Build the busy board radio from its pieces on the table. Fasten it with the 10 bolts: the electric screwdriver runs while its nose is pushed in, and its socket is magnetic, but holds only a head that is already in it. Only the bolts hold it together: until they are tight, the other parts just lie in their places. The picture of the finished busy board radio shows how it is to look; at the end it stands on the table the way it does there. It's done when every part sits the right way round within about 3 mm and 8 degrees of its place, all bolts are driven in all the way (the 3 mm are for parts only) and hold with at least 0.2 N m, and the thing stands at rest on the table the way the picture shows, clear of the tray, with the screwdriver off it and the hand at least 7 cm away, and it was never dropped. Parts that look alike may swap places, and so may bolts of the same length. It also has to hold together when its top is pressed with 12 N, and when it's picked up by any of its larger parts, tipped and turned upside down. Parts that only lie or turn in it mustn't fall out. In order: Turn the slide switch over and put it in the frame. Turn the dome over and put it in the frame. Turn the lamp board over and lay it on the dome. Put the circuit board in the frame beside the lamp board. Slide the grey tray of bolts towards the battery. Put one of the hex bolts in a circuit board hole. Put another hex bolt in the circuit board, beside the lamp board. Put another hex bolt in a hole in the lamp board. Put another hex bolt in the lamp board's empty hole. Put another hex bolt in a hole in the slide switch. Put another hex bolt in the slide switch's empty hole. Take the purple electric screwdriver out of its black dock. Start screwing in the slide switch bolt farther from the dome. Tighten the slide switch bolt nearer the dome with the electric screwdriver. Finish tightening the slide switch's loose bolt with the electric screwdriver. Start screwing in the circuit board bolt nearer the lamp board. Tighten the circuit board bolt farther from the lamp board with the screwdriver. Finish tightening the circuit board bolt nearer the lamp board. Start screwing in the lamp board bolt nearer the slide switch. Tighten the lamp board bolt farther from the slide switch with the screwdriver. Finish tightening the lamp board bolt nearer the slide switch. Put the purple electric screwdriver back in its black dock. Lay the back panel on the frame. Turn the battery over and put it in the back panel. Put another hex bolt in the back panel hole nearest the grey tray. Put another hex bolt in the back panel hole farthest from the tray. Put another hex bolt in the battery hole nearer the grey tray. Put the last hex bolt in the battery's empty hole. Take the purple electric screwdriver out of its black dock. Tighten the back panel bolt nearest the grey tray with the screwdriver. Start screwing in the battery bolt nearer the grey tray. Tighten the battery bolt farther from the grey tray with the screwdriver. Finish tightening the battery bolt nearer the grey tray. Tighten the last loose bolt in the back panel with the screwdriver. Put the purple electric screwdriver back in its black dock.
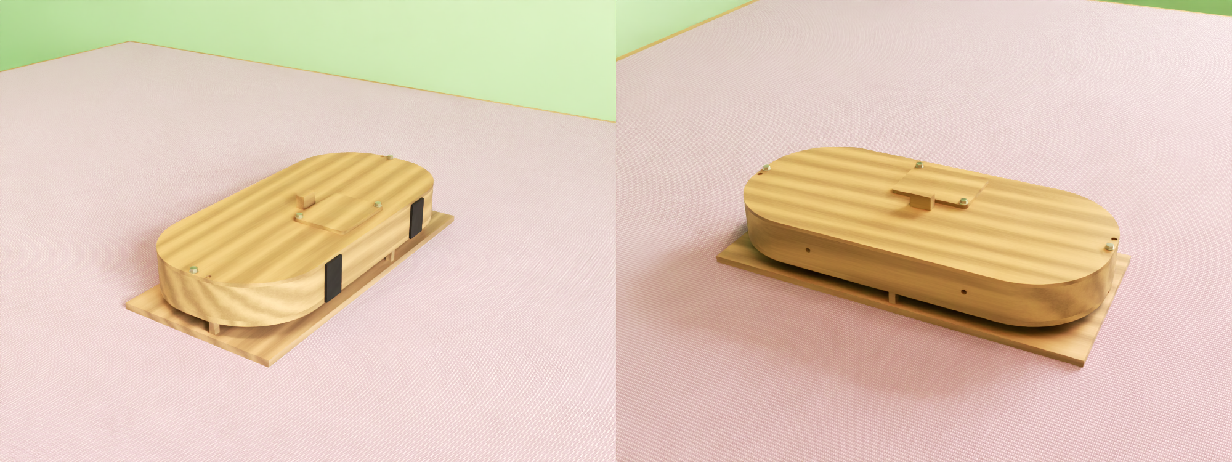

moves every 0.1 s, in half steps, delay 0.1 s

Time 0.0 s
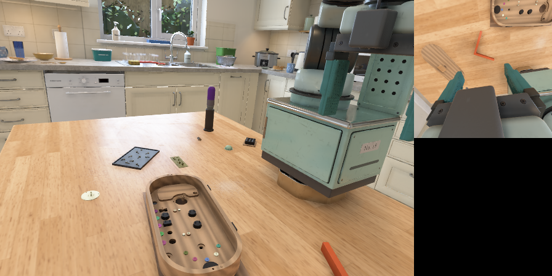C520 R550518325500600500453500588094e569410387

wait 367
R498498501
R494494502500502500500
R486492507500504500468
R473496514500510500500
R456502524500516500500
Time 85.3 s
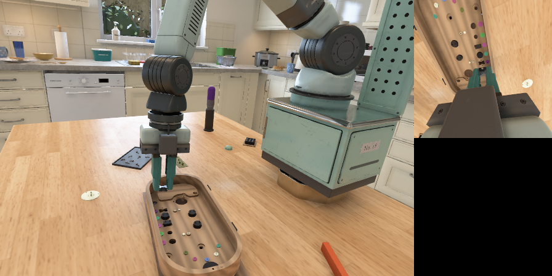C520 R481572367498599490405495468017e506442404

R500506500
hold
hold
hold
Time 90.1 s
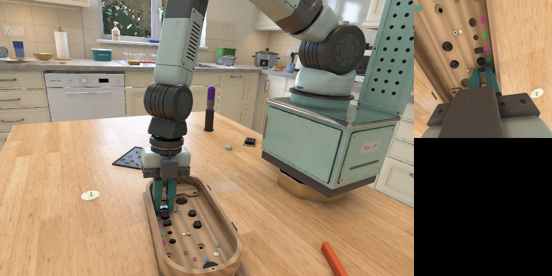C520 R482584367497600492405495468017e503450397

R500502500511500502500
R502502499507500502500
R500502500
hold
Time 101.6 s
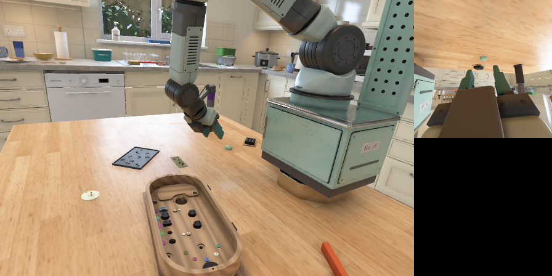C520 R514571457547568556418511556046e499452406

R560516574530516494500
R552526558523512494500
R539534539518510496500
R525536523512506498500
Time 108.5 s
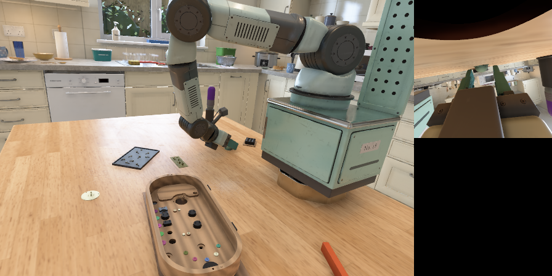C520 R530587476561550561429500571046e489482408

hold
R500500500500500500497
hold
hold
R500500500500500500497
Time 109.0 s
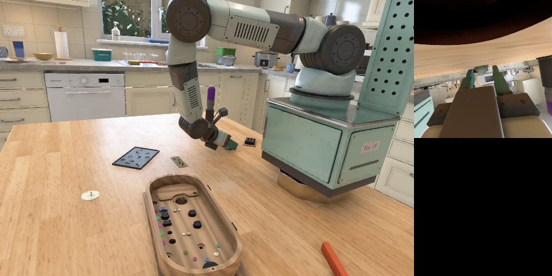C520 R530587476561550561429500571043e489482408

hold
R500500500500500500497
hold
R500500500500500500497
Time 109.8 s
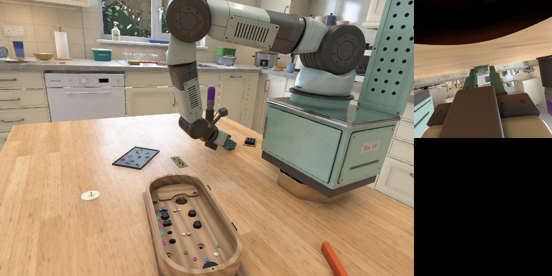C520 R530587476561550561429500571031e489482408

hold
R500500500500500500497
hold
R500500500500500500497
hold
R500500500500500500497
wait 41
R500494500
R498486501498498501500
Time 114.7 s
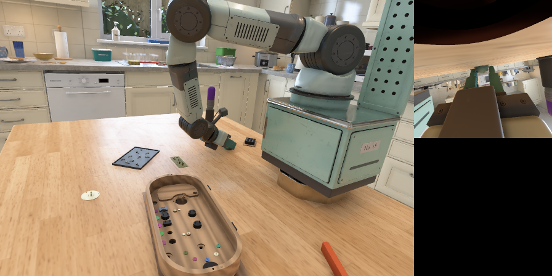C520 R530587476561550561429500571028e489482408

R493478505494492502500
R484474510489484504500
R472476516479472505500
R461480520469460507500
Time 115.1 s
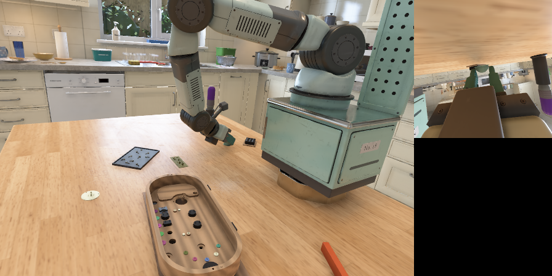C520 R527582477555555563424502565028e490477407

R450486522459448510500
R443492518448438510500
R444496509441432506500
R453498500441432502500
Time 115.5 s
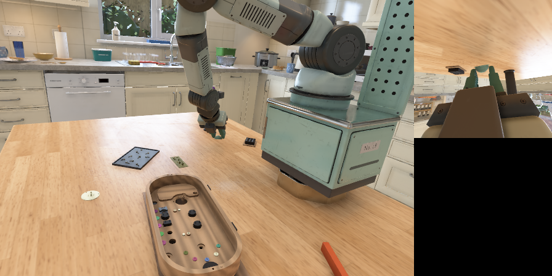C520 R517580482527577557405512528028e493466405

R464500489439434496500
R475502483436434493500e509454586
R489502481434438487500e511460602
R505502479434438481500
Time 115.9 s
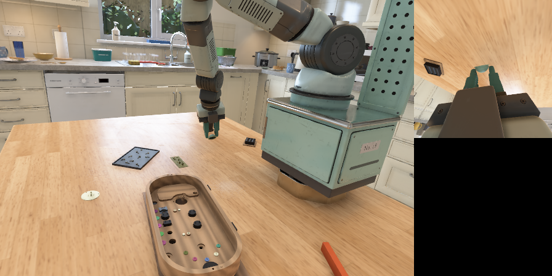C520 R510580479509596526404516475028e495459414

R525502481436442474500
R539502484435446468500
R551502488438452463500
R554504496444458461500
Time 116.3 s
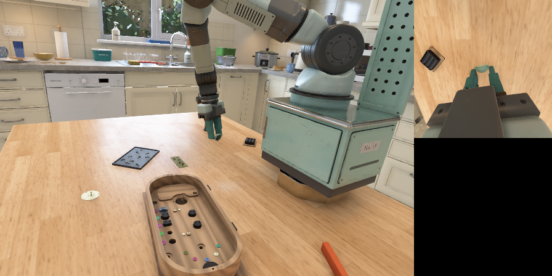C520 R516580476525596487426511433028e495461429

R551508499451464464500
R540512500462474471500
R527516499476484481500
R515516501488492489500
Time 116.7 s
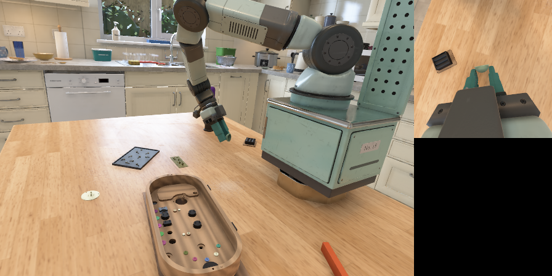C520 R525582475551580468446501416028e492474438

R506514500
R502510499
hold
R498502501
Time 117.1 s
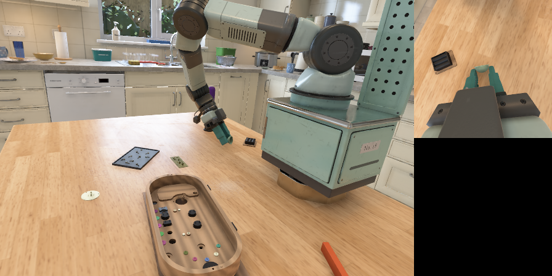C520 R527585475554577467448500415028e491479440

hold
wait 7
R500500500499500498490
R500502500499500498490
R500506500500500500490
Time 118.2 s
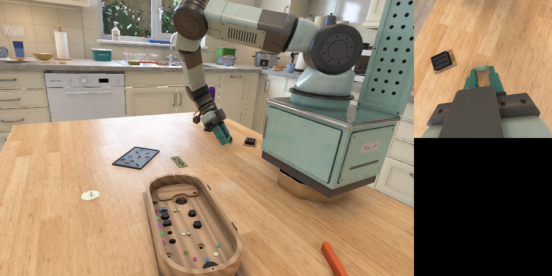C520 R526585475555577466448500415028e491480440

R499510498
R499514498
R502514499
R502512499500500500515
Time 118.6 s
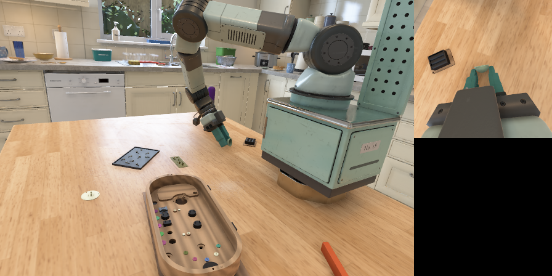C520 R526587475555577466448500415027e491481440

R500508500500500500504
R500502500500500500516
R500500500
hold
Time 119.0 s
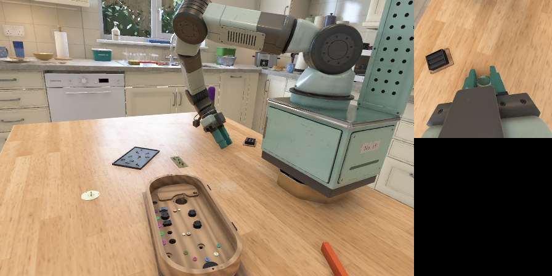C520 R526588475555577466448500415032e491482441

hold
hold
hold
hold
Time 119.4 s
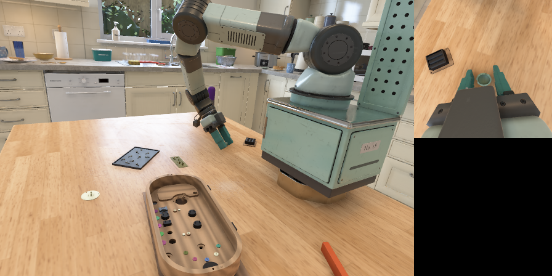C520 R526588475555577466448500415046e491482441

hold
hold
hold
hold
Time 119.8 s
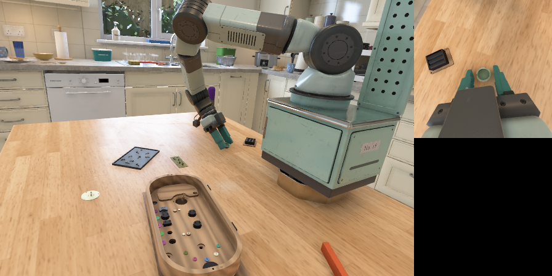C520 R526588475555577466448500415046e491482440

hold
hold
hold
hold
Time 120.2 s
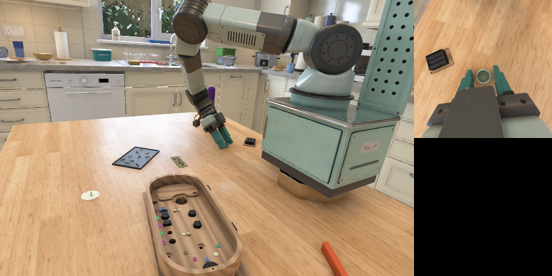C520 R526588475555577466448500415046e491482440

hold
hold
hold
hold
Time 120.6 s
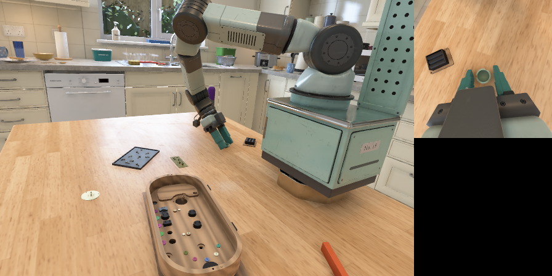C520 R526588475555577466448500415046e491482440

hold
hold
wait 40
R500492500
R501484502
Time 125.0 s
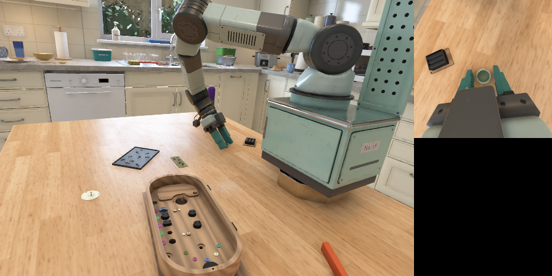C520 R526588475555577466448500415046e491482440

R500470500503502501500
R502460499504506501516
R499452498510518503500
R499452498517530505500
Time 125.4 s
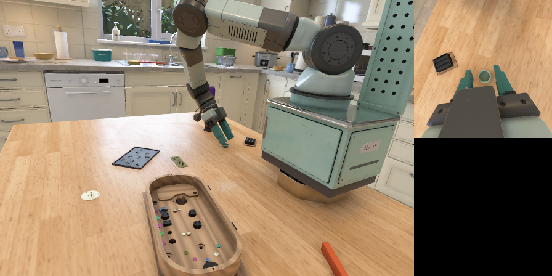C520 R527582475553578467445502417057e491478439

R499462496524544508500
R501476497531556510500
R503486497534564511500
R503490501536568511500e511462490
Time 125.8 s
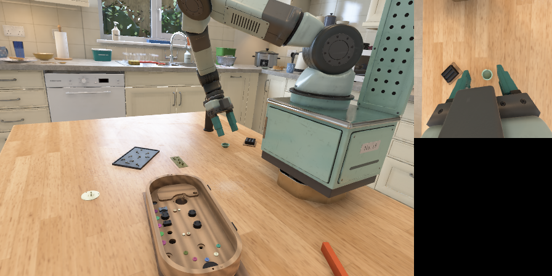C520 R527575474536587467420511441062e494467438

R503490501536570511500
R503490503538572510500
R503490503536568513500
R503492503536568513500
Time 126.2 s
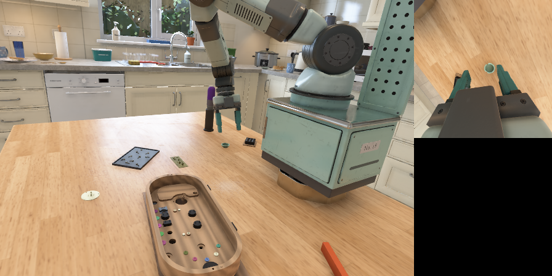C520 R527573475515597478401513491062e496459435

R505500502531558510500e508478482
R505510502525548510500
R503518503518534508500
R501520504512522504500
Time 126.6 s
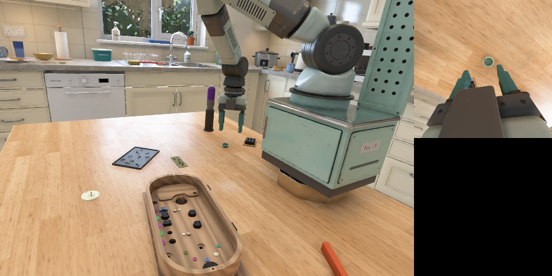C520 R528573475501600496405502532062e498453432

R500520500507510502500
R499518498
R500512500
hold
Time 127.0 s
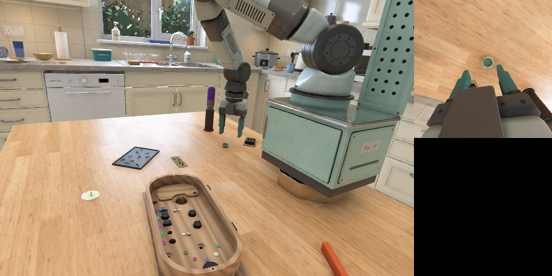C520 R528578476500600500408500539062e497457433

hold
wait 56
R500500500500504500484
R499500498499510498500
R499502498499520496500
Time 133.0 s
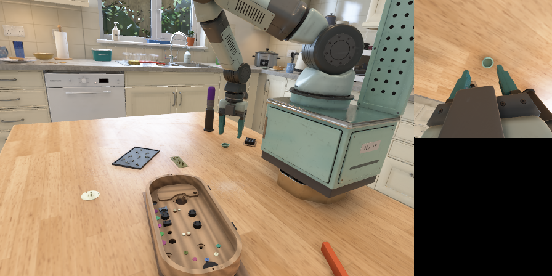C520 R528578476500600500408500539062e497457433

R498504501496532495500e499502503
R496504501496548495500
R496506501497560492500
R496506499499570490500
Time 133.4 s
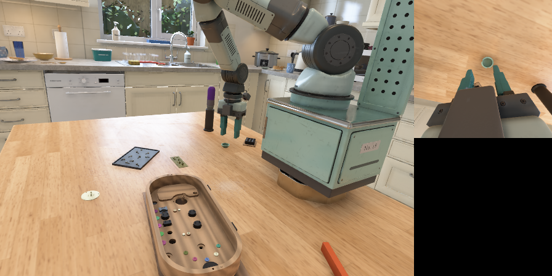C520 R528578476503600498419504559046e497457433

R494508502499574492500e496510501
R492508501500576494500
R491508503502578493500
R492508503504576494500
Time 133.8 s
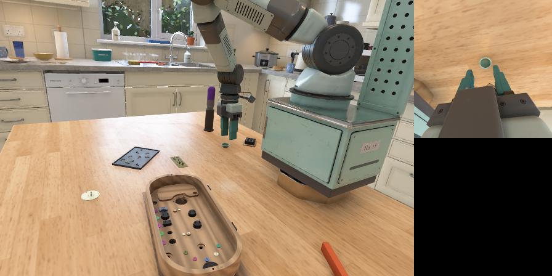C520 R527580476506600494459508591046e496458434

R491508503507578495500
R491508503509576497500e495510491
R489508504510574499500
R491506505511568500500
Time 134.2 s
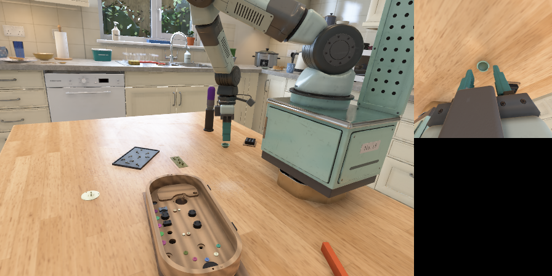C520 R525581476507600495512504599046e496460434

R491506505510560503500
R495504504507544502500
R496502501507530502500
R498500501504516501500e497502491
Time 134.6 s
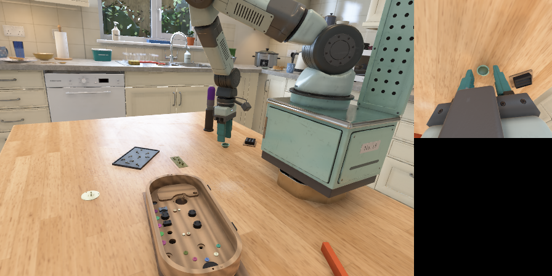C520 R523583477504600499552498585046e495460433

hold
R498500501500502500500
hold
R500500500
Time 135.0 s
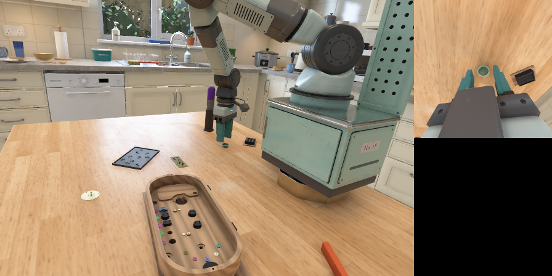C520 R523583477504600501558497581046e495461432

hold
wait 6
R500504500
R500508500
R500512500
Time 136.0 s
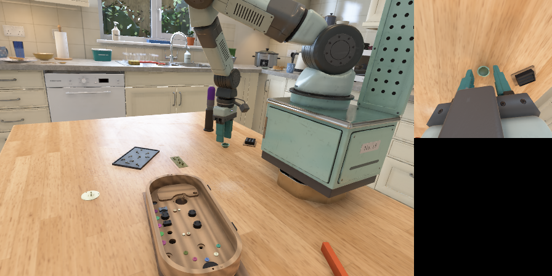C520 R523583477504600501558497581046e495461432

R502516499498498501500
R502518499
R502514499
R500508500
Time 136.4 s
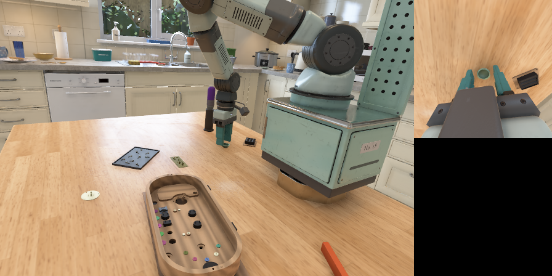C520 R523586477504600500558498582046e494464434

hold
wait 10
R500502500
R500506500
hold
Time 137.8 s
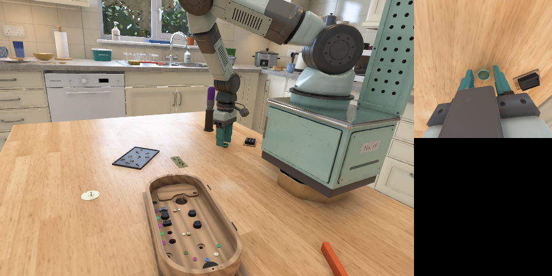C520 R523587477504600500558498582046e494465434

hold
R500500500500500500497
hold
hold
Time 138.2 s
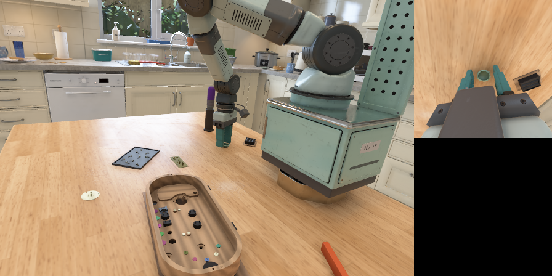C520 R523588477504600500558498582046e494465434

R500500500500500500497
hold
R500500500500500500497
hold
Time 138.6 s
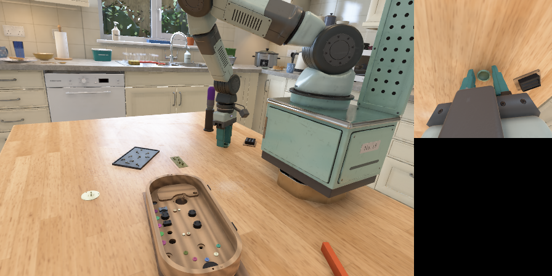C520 R523588477504600500558498582040e494465434

R500500500500500500497
hold
R500500500500500500497
hold
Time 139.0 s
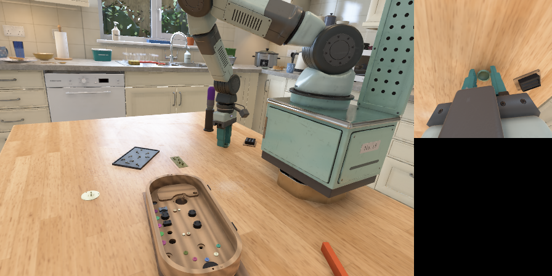C520 R523588477504600500558498582034e494465434

R500500500500500500497
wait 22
R500496500
R500488500
R496478499500496500500
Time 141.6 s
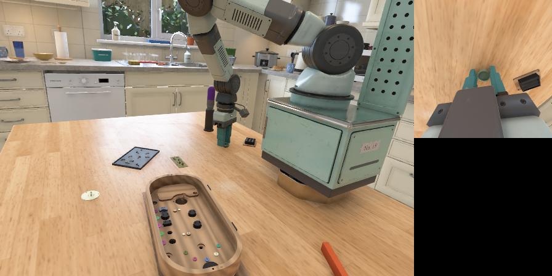C520 R523587477504600500558498582032e494465434

R486468496501490502500
R471462491503482503500
R452460485508468506500e511462443
R434466475512454509500
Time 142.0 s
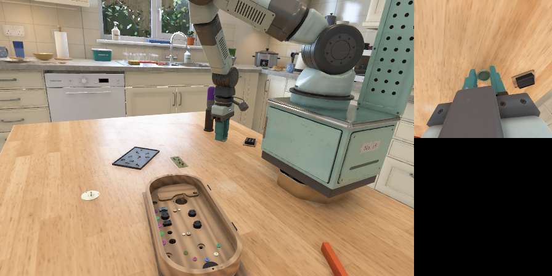C520 R519581476502600502550497587032e496459431

R420476467514442510500
R411486458516432509500e507490413
R412488449515430507500
R415488439517430505500e514500402
